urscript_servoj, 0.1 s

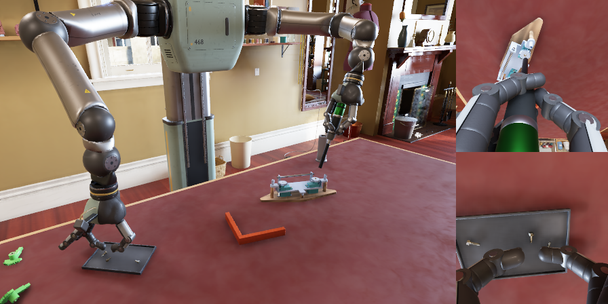R joints 78 62 -120 81 -51 -5 -118, 464 -503 790, 0 -10 -100, -65 -76 7, 14, tips 0 -17 129, 23 103 129, 0 15 131, -23 99 132. L joints 83 56 -91 99 -66 10 -46, 535 221 985, 3 -40 -92, 100 1 3, 22, tips 0 10 145, 23 5 140, 0 -30 149, -23 2 142. Torso joints 823. Base. Camera 1122 -569 1256, -79 50 -35, 54 84 -2
servoj([1.3642, 1.0747, -2.0910, 1.4195, -0.8879, -0.0953, -2.0587]) # right
rq_move(227) # right
set_thumb([0.000, -0.017, 0.129]) # right
set_index([0.023, 0.103, 0.129]) # right
set_middle([0.000, 0.015, 0.131]) # right
set_ring([-0.023, 0.099, 0.132]) # right
servoj([1.4424, 0.9748, -1.5898, 1.7365, -1.1527, 0.1825, -0.7946]) # left
rq_move(210) # left
set_thumb([0.000, 0.010, 0.145]) # left
set_index([0.023, 0.005, 0.140]) # left
set_middle([0.000, -0.030, 0.149]) # left
set_ring([-0.023, 0.002, 0.142]) # left
set_torso([0.823])
set_base([0.000, 0.000, 0.0000])

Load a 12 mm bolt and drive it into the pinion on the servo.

servoj([1.3564, 1.0706, -2.0891, 1.4104, -0.8846, -0.0920, -2.0487]) # right
set_thumb([0.000, -0.016, 0.129]) # right
set_index([0.023, 0.102, 0.129]) # right
set_ring([-0.023, 0.104, 0.128]) # right
servoj([1.4437, 0.9748, -1.5893, 1.7368, -1.1545, 0.1837, -0.7938]) # left
rq_move(240) # left
set_thumb([0.000, -0.013, 0.133]) # left
set_index([0.023, 0.004, 0.140]) # left
set_middle([0.000, 0.009, 0.134]) # left
set_base([0.000, 0.000, 0.0001])
